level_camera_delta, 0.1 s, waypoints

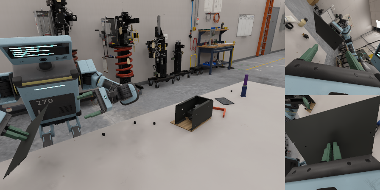R -486 378 596, 67 67 33, 10 36 -93, 7. L -284 320 733, -87 13 -48, -41 -72 56, 90. Base. Camera 624, -1 35 94, 100 4 0

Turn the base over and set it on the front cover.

R476489484471475504493 L484497486485501487508 B500499500
